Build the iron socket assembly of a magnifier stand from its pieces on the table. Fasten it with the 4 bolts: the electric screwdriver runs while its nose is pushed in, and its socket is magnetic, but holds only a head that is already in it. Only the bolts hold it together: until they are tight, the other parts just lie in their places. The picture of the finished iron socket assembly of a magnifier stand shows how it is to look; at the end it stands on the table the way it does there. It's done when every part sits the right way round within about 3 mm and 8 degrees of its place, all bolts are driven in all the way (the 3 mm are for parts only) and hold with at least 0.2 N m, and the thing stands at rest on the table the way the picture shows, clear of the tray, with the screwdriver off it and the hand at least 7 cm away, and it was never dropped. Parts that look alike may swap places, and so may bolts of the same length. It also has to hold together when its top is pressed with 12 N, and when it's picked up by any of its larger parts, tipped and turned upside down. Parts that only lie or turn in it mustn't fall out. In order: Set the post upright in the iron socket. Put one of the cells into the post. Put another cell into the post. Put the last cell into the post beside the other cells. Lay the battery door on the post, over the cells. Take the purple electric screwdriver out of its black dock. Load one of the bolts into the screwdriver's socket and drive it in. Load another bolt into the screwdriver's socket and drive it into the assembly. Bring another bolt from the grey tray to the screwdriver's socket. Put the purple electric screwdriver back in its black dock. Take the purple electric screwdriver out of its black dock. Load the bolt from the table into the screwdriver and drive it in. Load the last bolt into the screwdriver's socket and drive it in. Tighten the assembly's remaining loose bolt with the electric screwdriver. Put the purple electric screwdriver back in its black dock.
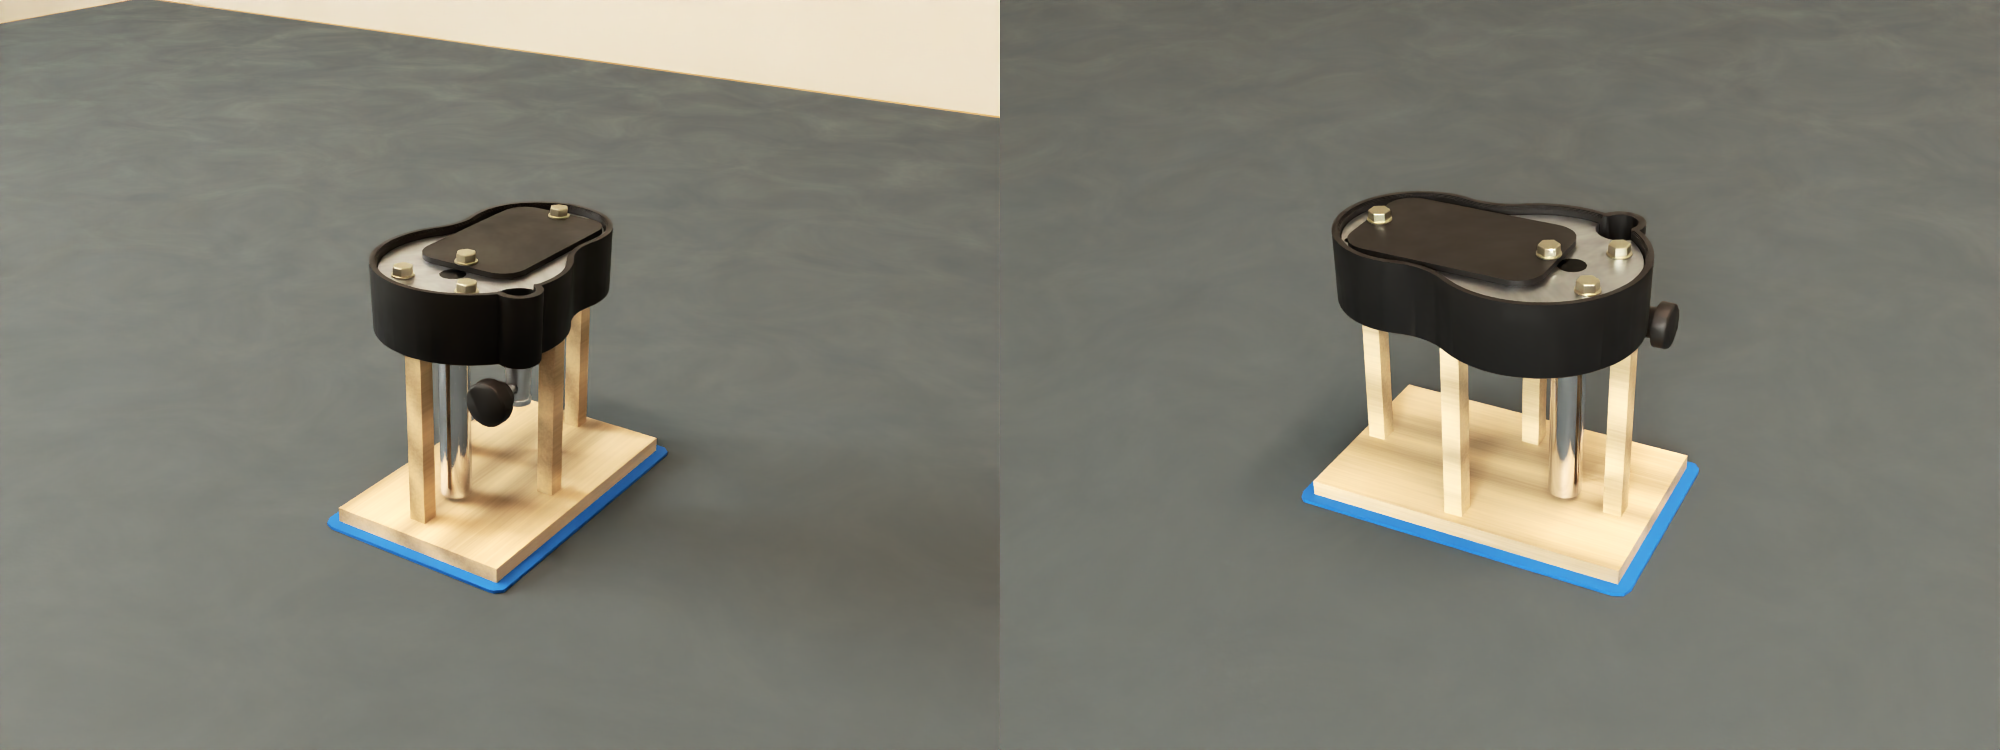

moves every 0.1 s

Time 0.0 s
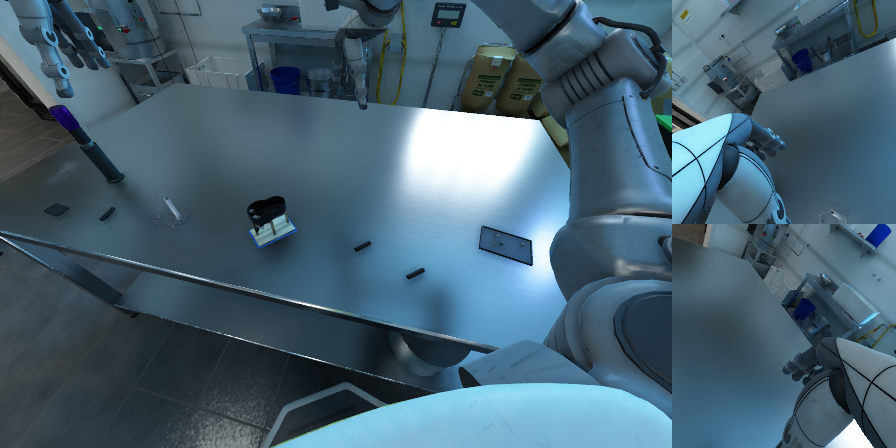C549 R509553388500600500468500595104t509490633i525612635m507613635r489613631e596534344 L408533355500600500531500405103t509510633i525388635m507387635r489387631e366530273 E482549

R500499499 L500499499
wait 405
R500498499 L500498498
R500494499 L500494498
R500488498e499490501 L501488499e501490502
R501483498e500483501 L501483499e500483501
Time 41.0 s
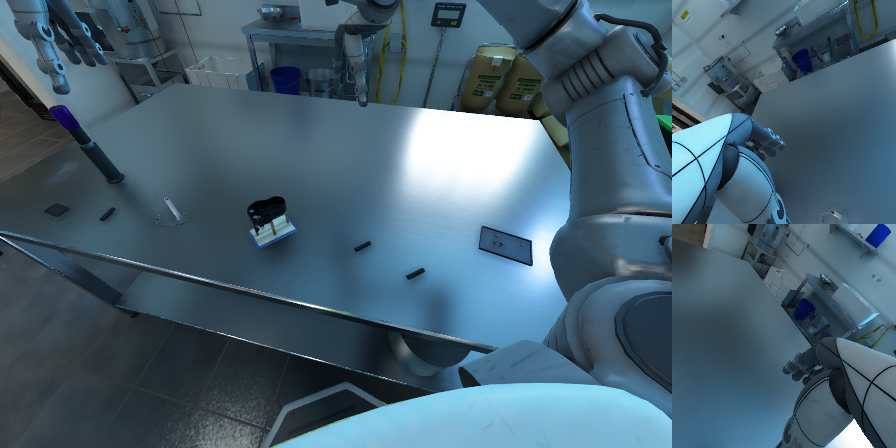C549 R509552388500600500468500595104t509490633i525612635m507613635r489613631e596533344 L408532355500600500531500405103t509510633i525388635m507387635r489387631e366530273 E482549

R501478498e499479501 L500478498e500479501
R500475499e498476501 L500475498e500477501
R500470499e498472501 L500471499e501473502
R500467499e499469501 L500467499e500469502
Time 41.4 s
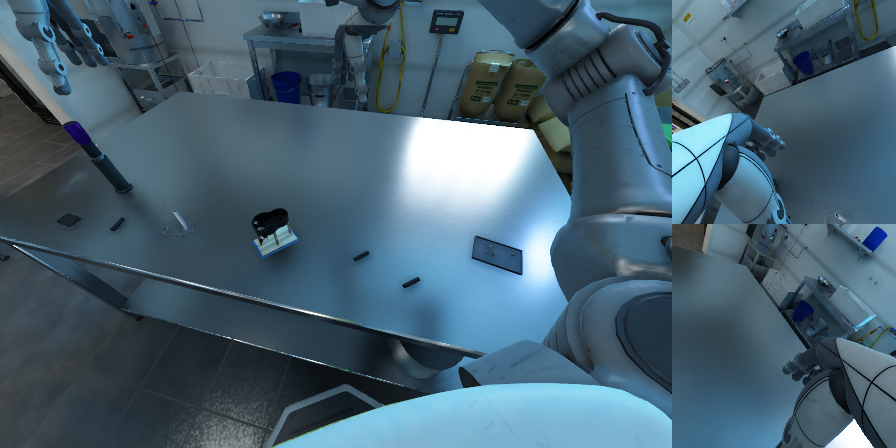C549 R509551388500600500468500595104t509490633i525612635m507613635r489613631e596532344 L408532355500600500531500405103t509510633i525388635m507387635r489387631e366529273 E482549

R500465499e499467502 L500465499e500466502
R500463499e499465503 L500463499e499465502
R500463498e499465503 L500463498e498465503
R500464498e500465504 L500463498e497465504
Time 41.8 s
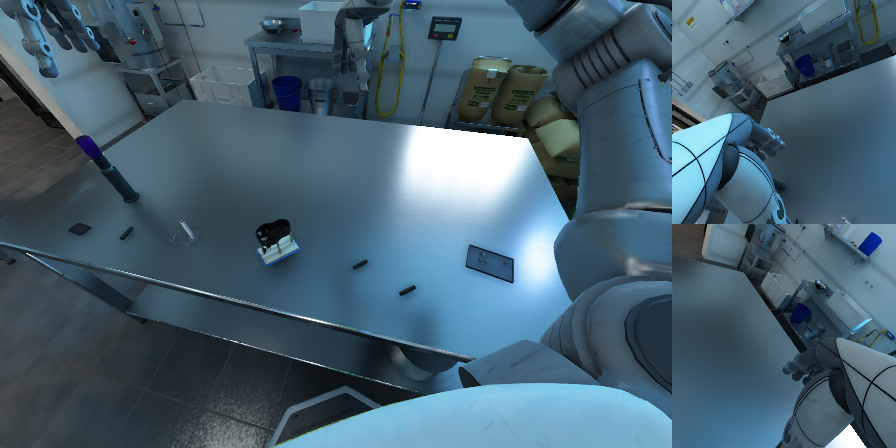C549 R509546388500600500468500595104t509490633i525612635m507613635r489613631e595527343 L408526355500600500531500405103t509510633i525388635m507387635r489387631e367524273 E482549

R500465499e500466505 L500465499e496466505
R501468499e501468506 L501468499e495468505
R501471499e501472507 L501471499e494471506
R500475499e501475508 L500475499e493475506
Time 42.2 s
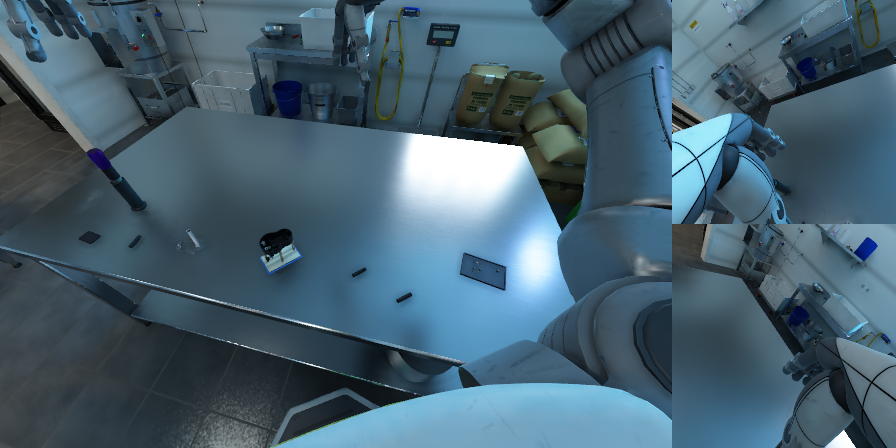C549 R510542388500600500469500595104t509490633i525612635m507613635r489613631e595523342 L408522355500600500531500405103t509510633i525388635m507387635r489387631e368520272 E482549

R500480499e501480509 L500480498e493480506
R500485499e501485509 L500485498e493485507
R500490499e501491508 L500491499e493490507
Re501496507 Le494495506
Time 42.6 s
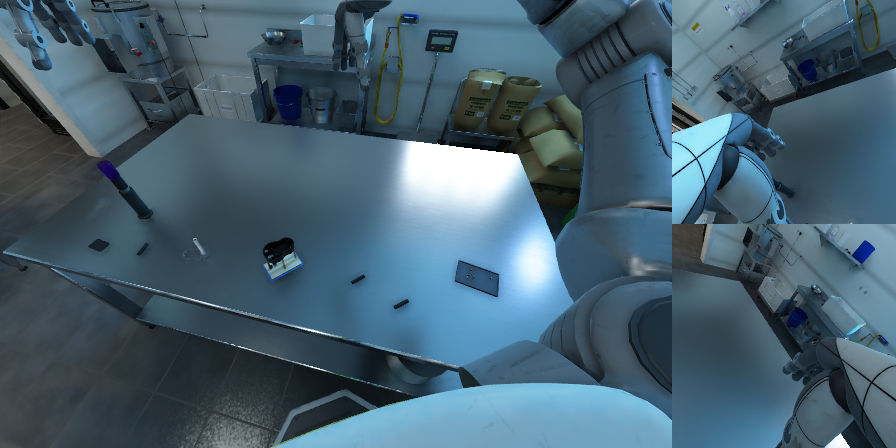C549 R509545388500600500468500595104t509490633i525612635m507613635r489613631e595527343 L408526355500600500531500405103t509510633i525388635m507387635r489387631e367523272 E482549

hold
R500500498
hold
hold
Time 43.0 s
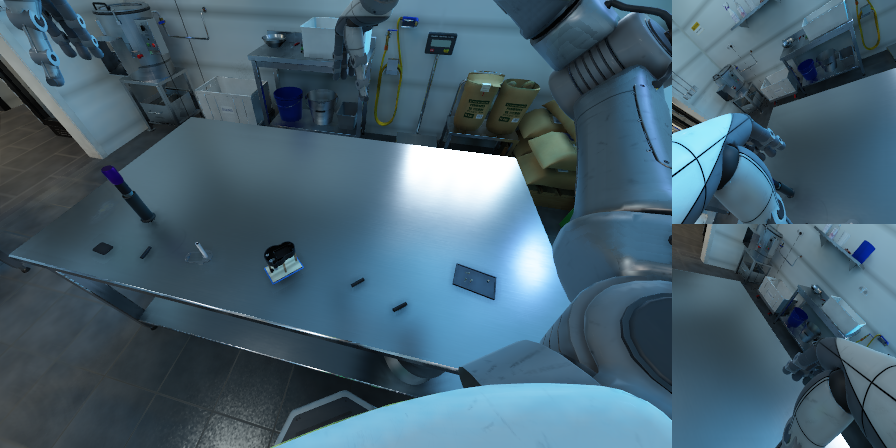C549 R509549388500600500468500595104t509490633i525612635m507613635r489613631e596530343 L408529355500600500531500405103t509510633i525388635m507387635r489387631e366526272 E482549

hold
B500501498
B501505490
B502511476
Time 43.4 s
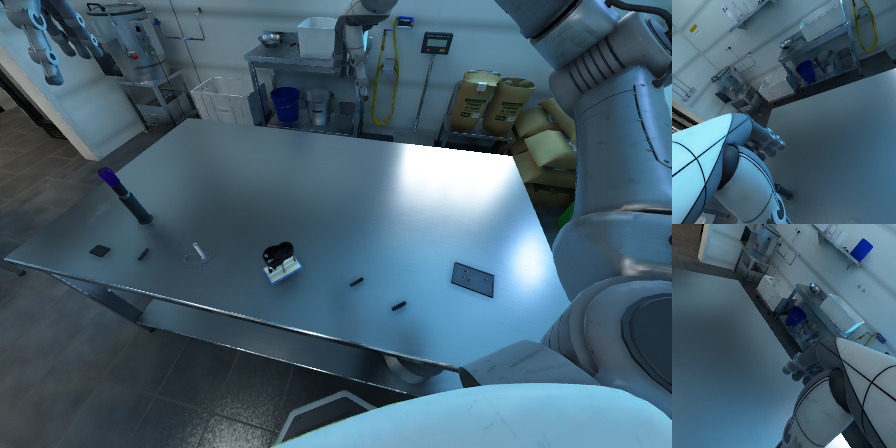C549 R509548388500600500468500595104t509490633i525612635m507613635r489613631e595530343 L408529355500600500531500405103t509510633i525388635m507387635r489387631e366526273 E482549

B504518462
B505523450
B506527441
B507531434
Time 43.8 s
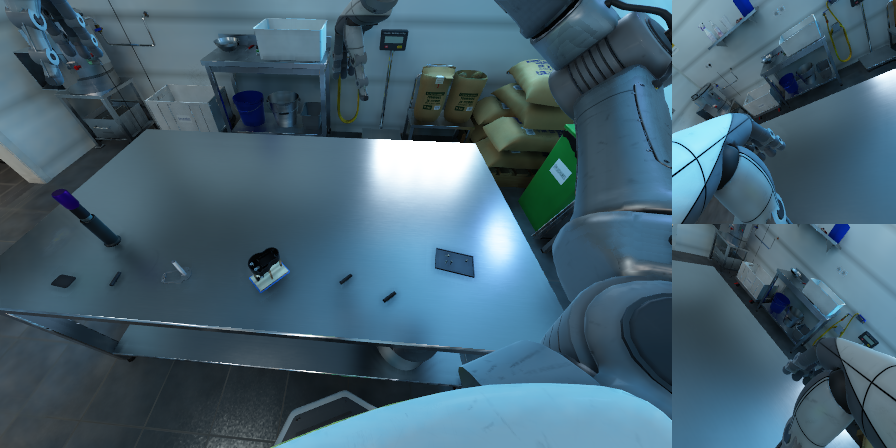C549 R509549388500600500468500595104t509490633i525612635m507613635r489613631e594530346 L408529355500600500531500405103t509510633i525388635m507387635r489387631e367526269 E482549

B508534428
B508534426
B508533427
B507531432
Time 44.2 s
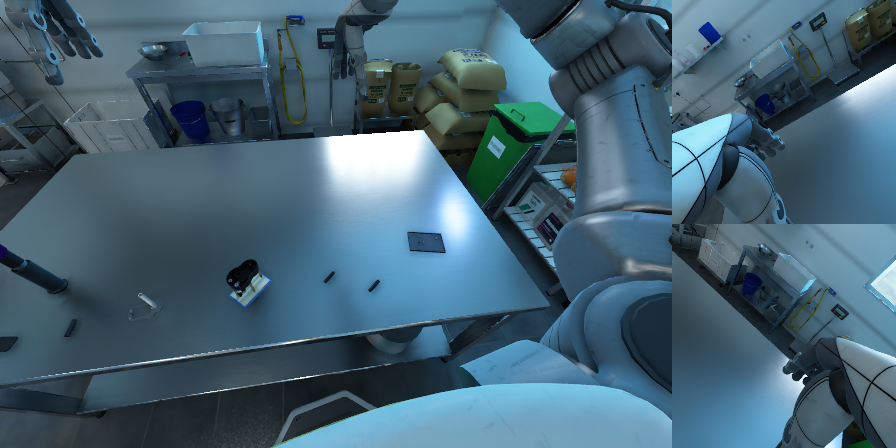C549 R509548388500600500468500595104t509490633i525612635m507613635r489613631e594530346 L408529355500600500531500405103t509510633i525388635m507387635r489387631e367526269 E482549

B506529439
B505524448
B504518460
B503512473
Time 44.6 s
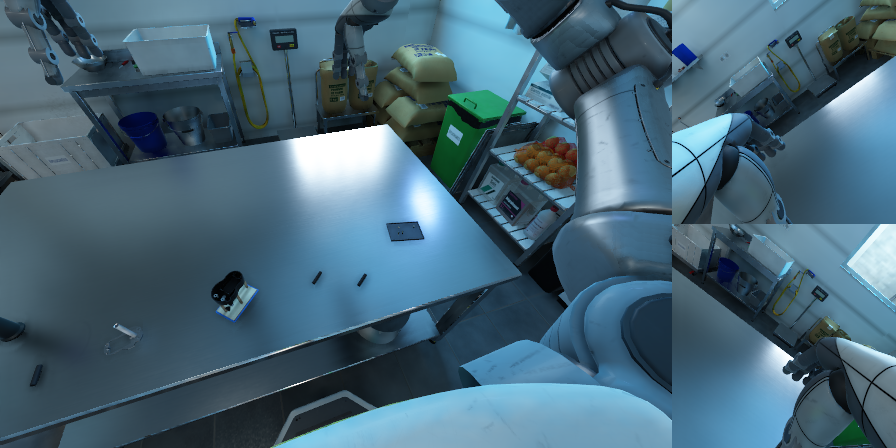C549 R509548388500600500468500595104t509490633i525612635m507613635r489613631e596530344 L408529355500600500531500405103t509510633i525388635m507387635r489387631e367526271 E482549

L502498499 B501506487
hold
hold
hold
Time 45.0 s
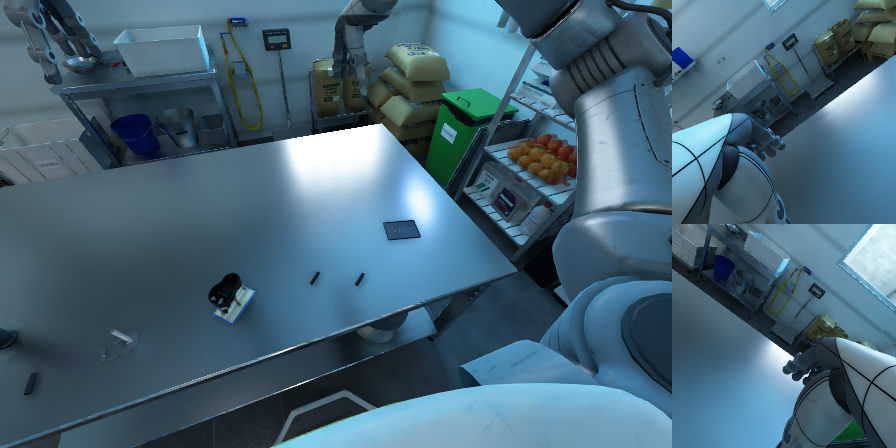C549 R509548388500600500468500595104t509490633i525612635m507613635r489613631e596530343 L408529354500600500531500405103t509510633i525388635m507387635r489387631e367526273 E482549

hold
hold
hold
hold
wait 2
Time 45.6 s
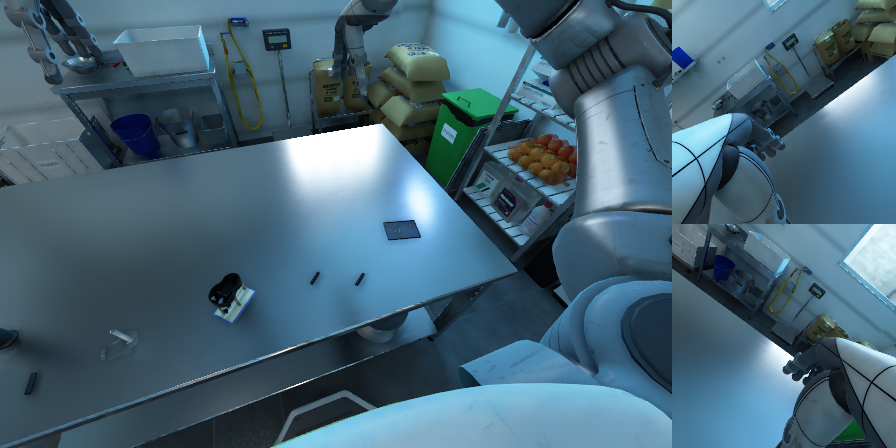C549 R509548388500600500468500595104t509490633i525612635m507613635r489613631e596530343 L408529355500600500531500405103t509510633i525388635m507387635r489387631e367526273 E482549

hold
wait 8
E503501
E520504
E546508
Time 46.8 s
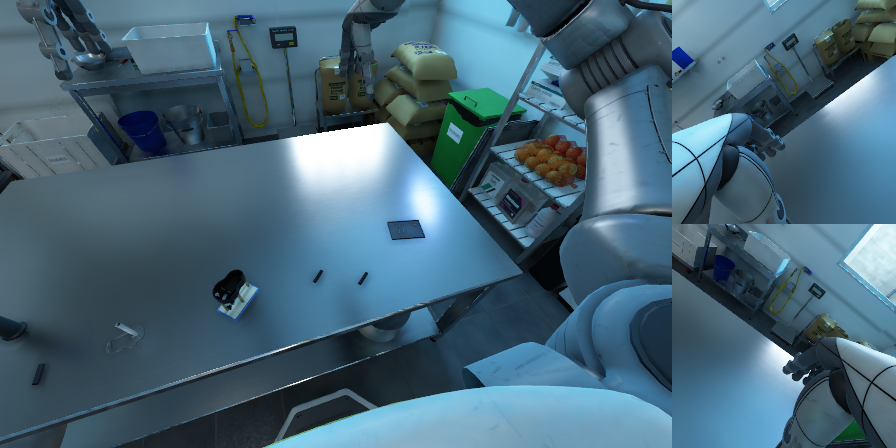C549 R516548388500600500472500596104t509490633i525612635m507613635r489613631e600529339 L413529359500600500527500404103t509510633i525388635m507387635r489387631e368526278 E484549

E566512
E567512
E547509
hold
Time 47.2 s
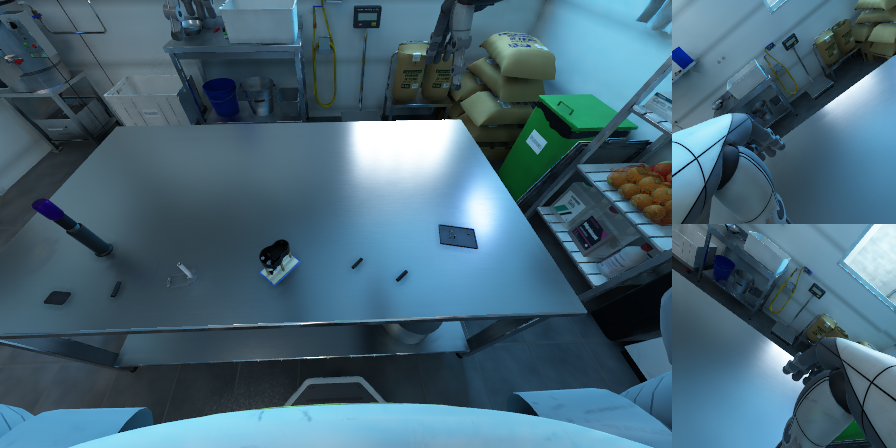C552 R555547380500600500498500600104t509490633i525612635m507613635r489613631e624529312 L448528378500600500502500400103t509510633i525388635m507387635r489387631e385525311 E499552

hold
hold
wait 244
Lm500501500
Li497500500m499516499r500509501
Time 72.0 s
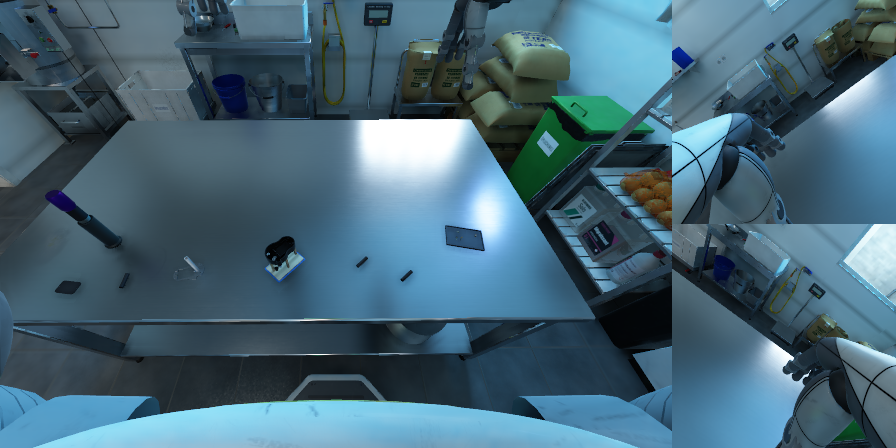C552 R558547379500600500499500600104t509490633i525612635m507613635r489613631e626529310 L451528379500600500500500400103t509510633i525388635m507388635r489387631e386525314 E500552

Li494500500m498543486r499540495
Li493500500m499558462r500566467
Li494500500m501546449r500556446
Lm502522461r502528451
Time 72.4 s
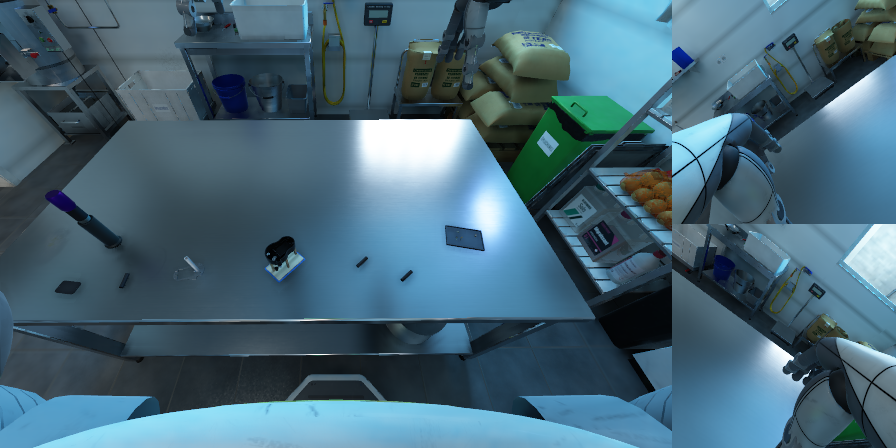C552 R558547379500600500499500600104t509490633i525612635m507613635r489613631e626529310 L451528379500600500500500400074t509510633i517388634m506451591r489456589e386525314 E500552

Lm501505482
Lm501501495r501500490
Lm500500498r500499495
hold
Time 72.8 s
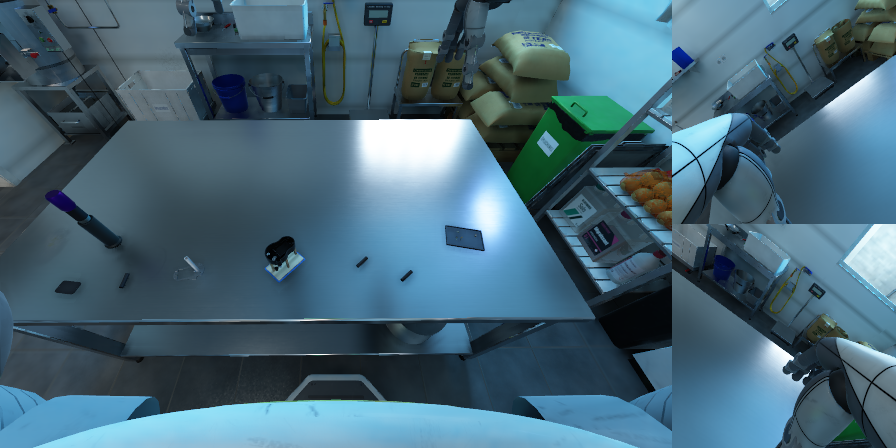C552 R558547379500600500499500600104t509490633i525612635m507613635r489613631e626529310 L451528379500600500500500400073t509510633i516388634m507453580r489456572e386525314 E500552

hold
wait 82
R498504495500499500500 L497503496500501500500t500498501i500502501e496501497
R495511490500496500500 L491510493499504499500e486500488
R491521482500493500500 L485519487498507498500t501495500i500507501e476505480
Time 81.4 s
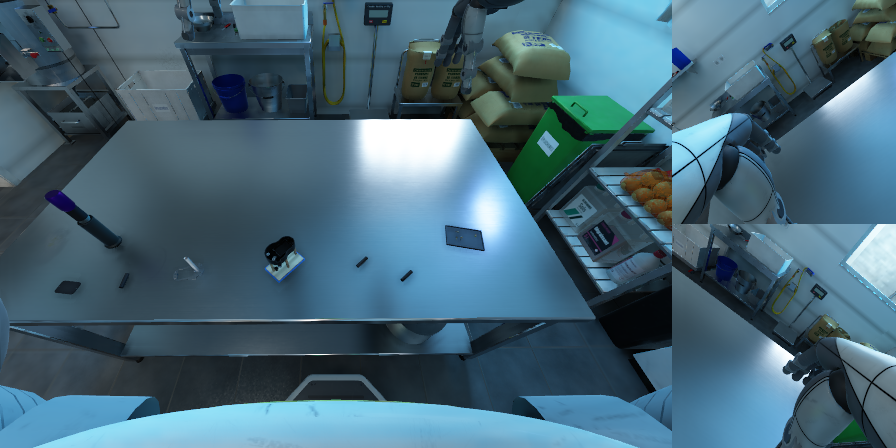C552 R557550377500600500497500600104t509490633i525612635m507613635r489613631e627530309 L449530377500600499497499400072t509509633i516389635m507453580r489456572e383525311 E500552

R487531474500491500500 L478528481497510496500
R485536470500489500500 L475534479497511496500t501494500i500506500
R485538470500488500500 L474537479497512496500t501492501i500505500
R486539471500489500500 L474539479497512496500i500505500
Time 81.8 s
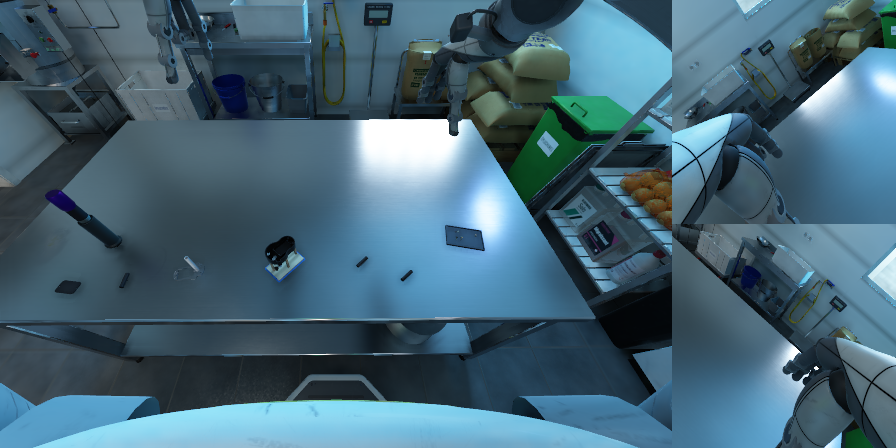C552 R551565366500600501481499598104t509490633i525612635m507613635r489613631e632537306 L440544369504600495481496402059t510501635i516398635m507453580r489456572e369532298 E500552

R486540472499489500500 L474541480497511496500t501495499i500505500
R486540472499488501500 L476543481497511496500t501494499i500505500
R486540472499488501500 L478544482497511496500t501492500i500505500
R486539472499488500500 L479544483497510496500t501491500i500505500
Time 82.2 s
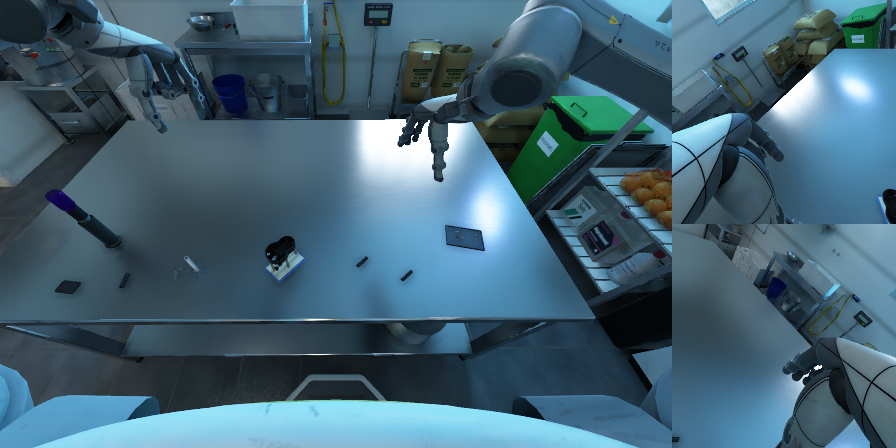C552 R545582354500600501464499593104t509490633i525612635m507613635r489613631e635546303 L430563361509599490465494407049t511493634i516404635m507453580r489456572e358539281 E500552

R485538471499488500500 L480543484498509496500t501496500i500505500e486506468
R485538472500489500500 L480544485498508496500t501497500i500505500
R486538472500489501500 L480544486498508496500t501497500i500505500
R487539472499489501500 L481545486498508496500t501494500i500505500
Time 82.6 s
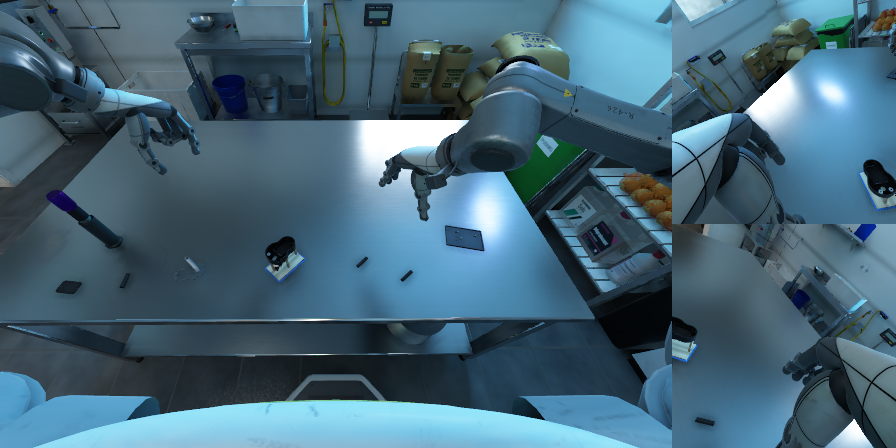C552 R538600343500600500449500586104t509490633i525612635m507613635r489613631e636555302 L421583355513598486452494412040t512488634i516410635m507453580r489456572e352542267 E500552

R487539472500488500500 L482545485499508497500t501492500i500505500
R488535474500490500500 L483546485499508497500t501491500i500505500
R490527479500492500500 L483547486499508497500i500505500
R494516486500495500500 L484546488499507497500t501493500i500505500
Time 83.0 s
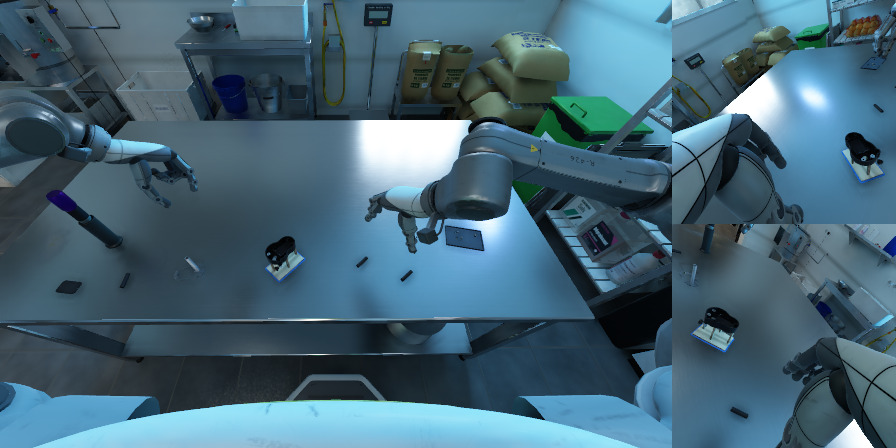C552 R533615332500600500436500577104t509490633i525612635m507613635r489613631e635565301 L414603349516597482441495419027t514478634i516416635m507453580r489456572e350545260 E500552

R498506494 L484545488499507496500t500499500i500505500
L484544487499507496500t500498500i500505500
L485545486499507497500t501497500i500505500e500520498
L485546486499507498500i500505500
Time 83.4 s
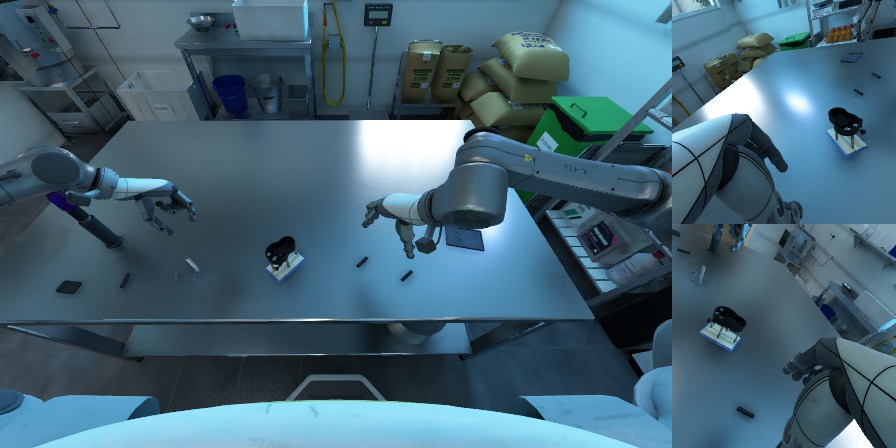C552 R532617331500600500435500576104t509490633i525612635m507613635r489613631e635566301 L408621344520596479434497425022t514476634i516421635m507453580r489456572e350553257 E500552

L484547487499507497500i500504499
L486542489500506497500t501484496i502517496m500500498r500500497
L490531492500504498500t503471490i504528490m500500496
L494519494t503469488i504529488r500500497
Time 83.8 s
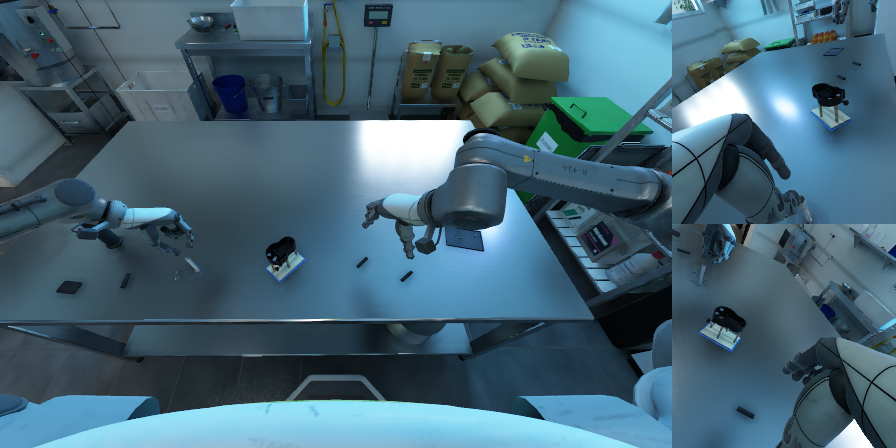C552 R532617331500600500435500576104t509490633i525612635m507613635r489613631e635567301 L401642339523595476427501432000t517460631i519440631m507453578r489456569e351564256 E500552

L498507497500501500500t498513503i498487504m500500502r500500502
Lm500500502
Lt497517505m500500502
L501499499m500500501
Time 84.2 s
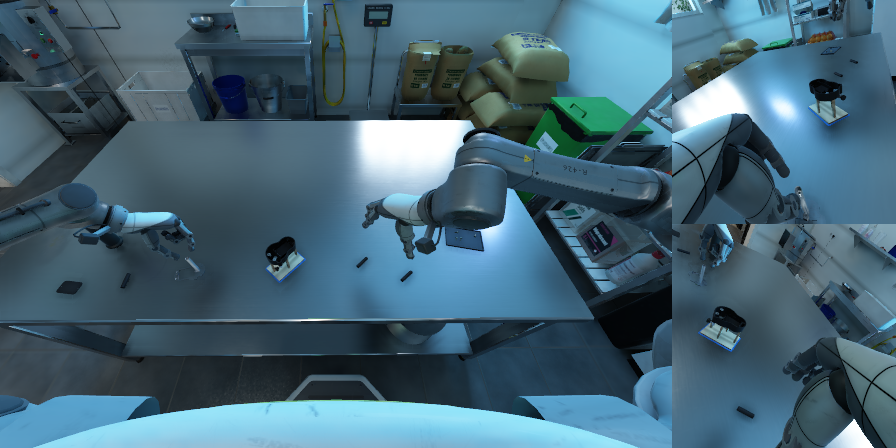C552 R532617331500600500435500576104t509490633i525612635m507613635r489613631e635567301 L400644339523594476426501433014t515471634i517428635m507453579r489456571e351566256 E500552

hold
hold
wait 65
L502501498
L505504496500500501500
